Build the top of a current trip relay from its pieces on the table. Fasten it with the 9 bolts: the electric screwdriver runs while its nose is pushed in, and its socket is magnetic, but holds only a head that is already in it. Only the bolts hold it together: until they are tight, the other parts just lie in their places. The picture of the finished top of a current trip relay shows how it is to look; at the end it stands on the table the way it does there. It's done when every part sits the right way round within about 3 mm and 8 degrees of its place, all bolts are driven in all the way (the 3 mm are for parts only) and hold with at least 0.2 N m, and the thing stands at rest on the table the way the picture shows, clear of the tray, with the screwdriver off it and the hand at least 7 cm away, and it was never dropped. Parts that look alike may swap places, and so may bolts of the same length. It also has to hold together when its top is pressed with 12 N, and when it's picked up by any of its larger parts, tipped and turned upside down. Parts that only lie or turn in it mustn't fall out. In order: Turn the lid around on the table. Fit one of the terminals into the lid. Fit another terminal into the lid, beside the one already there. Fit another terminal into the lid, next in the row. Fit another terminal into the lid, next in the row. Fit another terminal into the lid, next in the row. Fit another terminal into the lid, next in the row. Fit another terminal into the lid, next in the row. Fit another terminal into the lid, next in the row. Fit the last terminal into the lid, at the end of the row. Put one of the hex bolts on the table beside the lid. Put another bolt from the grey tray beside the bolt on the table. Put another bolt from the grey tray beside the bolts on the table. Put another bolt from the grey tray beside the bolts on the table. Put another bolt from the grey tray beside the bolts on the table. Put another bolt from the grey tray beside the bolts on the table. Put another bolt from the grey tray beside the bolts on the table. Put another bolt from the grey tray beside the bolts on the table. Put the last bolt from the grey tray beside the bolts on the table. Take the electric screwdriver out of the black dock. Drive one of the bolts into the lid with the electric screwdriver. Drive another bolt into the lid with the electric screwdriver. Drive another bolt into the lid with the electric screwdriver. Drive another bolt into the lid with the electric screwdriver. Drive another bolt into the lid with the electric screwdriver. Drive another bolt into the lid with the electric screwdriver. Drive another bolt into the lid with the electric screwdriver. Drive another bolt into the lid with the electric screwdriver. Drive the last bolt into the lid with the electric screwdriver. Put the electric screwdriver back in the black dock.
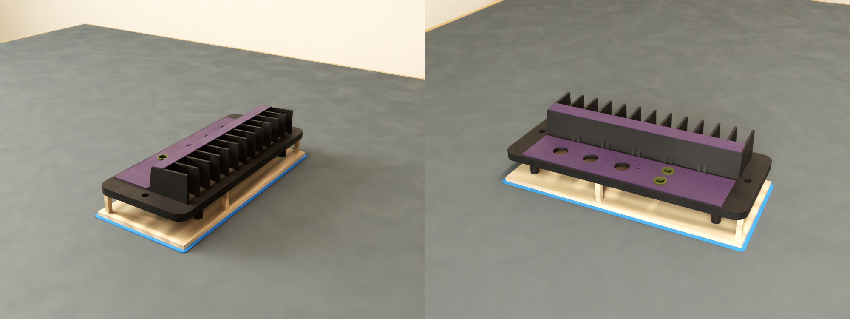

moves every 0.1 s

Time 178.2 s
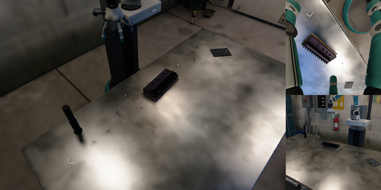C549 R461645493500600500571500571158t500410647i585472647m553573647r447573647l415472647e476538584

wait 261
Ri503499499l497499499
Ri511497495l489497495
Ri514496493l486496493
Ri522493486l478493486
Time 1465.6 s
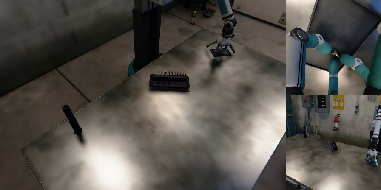C549 R656739570499600500464500407024t500480630i606465635m512516630r488516631l393465634e602602615

R500508499i494502505m499499500l506502505
R500505499t500501500i494502505m499499500r501499500l506502504
Ri494502504l506502504
Rt500501500i497501502l506502504
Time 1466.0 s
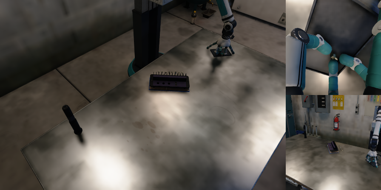C549 R656741570500600500465500406022t500481630i604466637m511516630r489515631l397467637e602604615

Rt500501500i497501502m499499500r501499500l506502504
R498502501i495502504l506502504
Rt500501500
Rt500501500i495502503m499499500l507502504
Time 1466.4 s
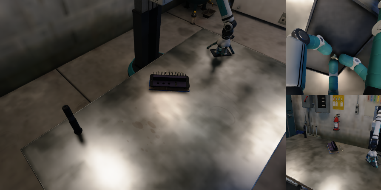C549 R656741570500600501465501406020t500482630i604466637m510515630r489514631l397467637e602604615

Rt500501500i497501502r501499500
Rt500501500
Rt500501500m500499500
Rt500501500m500499500
Rt500501500r501499500
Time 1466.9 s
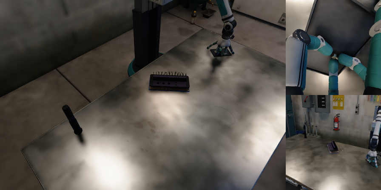C549 R656741570500600501465501406017t500484630i603467638m510514630r490513631l398467637e602604615

Rm499499500
Rt500501500
Rm499499500
Rt500501500r500499500
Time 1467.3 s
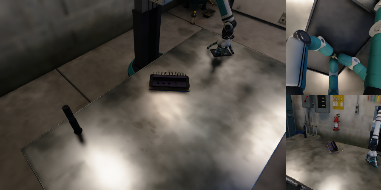C549 R656741570500600501465501406015t500485630i603467638m509513630r491513631l398467637e602604615

Rt500501500
Rm499499500r501499500
Rt500501500
hold
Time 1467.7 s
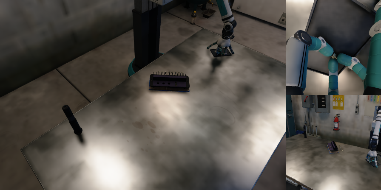C549 R656741570500600501465501406013t500486630i603467638m509512631r491512631l398467637e602604615

Rl505501503
Ri499500501r501499500
Rm499499500
Ri499500500l505501503
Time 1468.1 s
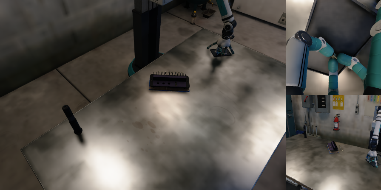C549 R656741570500600501465501406012t500486630i603466637m509512631r491511631l398467637e602604615

Ri499500500l504501503
Rt500501500
hold
Rl506502504
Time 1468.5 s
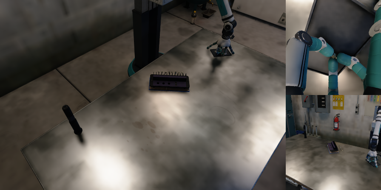C549 R656741570500600501465501406011t500487630i602466638m509511631r491511631l398467637e602604615

Rm499499499
hold
hold
hold
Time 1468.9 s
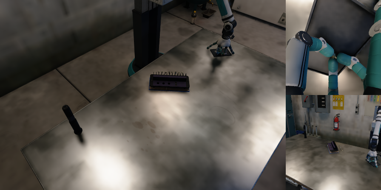C549 R656741570500600501465501406011t500487630i602466638m509511631r491511631l398467638e602604615

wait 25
R498501500
hold
hold
R497501501l506502504
hold
hold
R498500500l506502504
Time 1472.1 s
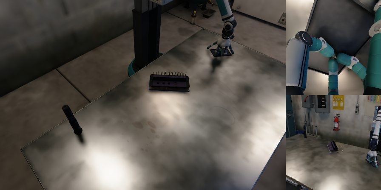C549 R656741570500600501465501406011t500487630i602466638m509511631r491511631l399467639e602604615

R498499500
R497497500
R497495500
R498492500
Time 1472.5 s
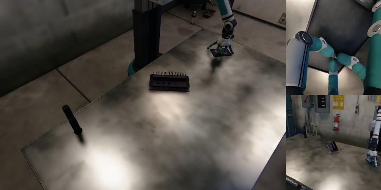C549 R656740570499600501465500406011t500487630i599467640m509511631r491511631l403469641e602603615

R499489499
R499490499i504499497
hold
hold
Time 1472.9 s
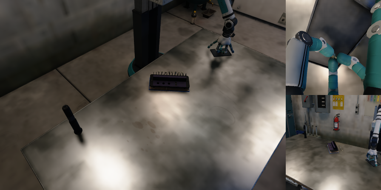C549 R656737569499600500465500406011t500487630i598468641m509511631r491511631l405469642e601601615

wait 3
R498499500
R493498498
R486498495
R474498489500499500500
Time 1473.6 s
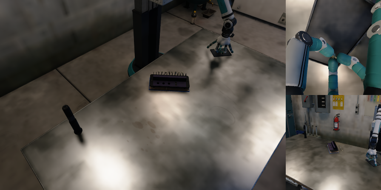C549 R654736569499600500465500406011t500487630i598468641m509511631r491511631l405469642e600600615

R464498484500498500500
R455498482500497500500
R451498482500497500500
R449499483501497500500
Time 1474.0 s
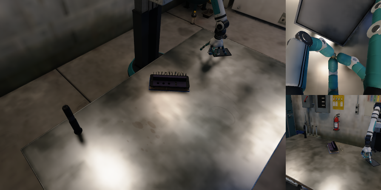C549 R636736561499600500469500405011t500487630i598468641m509511631r491511631l405469642e592595609

R448499484501497500500
R449498484500497500500
R451497484500497500500
R452497484500497500500
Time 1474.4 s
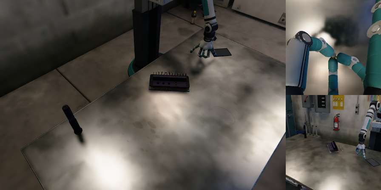C549 R615736553500600501473501404011t500487630i598468641m509511631r491511631l405469642e581590603

R452498484500497500500
R451498484500497501500
R450498483500497501500
R449497483500497500500
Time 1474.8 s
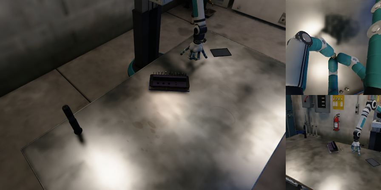C549 R594735546500600502478502403011t500487630i598468641m509511631r491511631l405469642e570588597

R449496482500497500500
R450496481500497500500
R450498481501497501500
R451500482501498501500
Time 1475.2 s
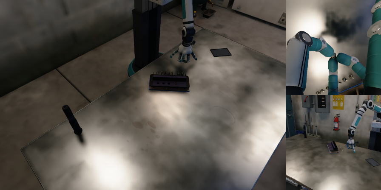C549 R573734537500600502482502402011t500487630i598468641m509511631r491511631l405469642e557588593

R452501482500498500500
R452500482500497500500
R452499484500497500500
R452499485500497501500
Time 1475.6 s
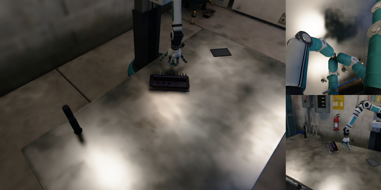C549 R555734530500600503486503401011t500487630i598468641m509511631r491511631l405469642e545591589

R451499485500497501500
R451497483500497500500
R453496481500497500500
R459499482
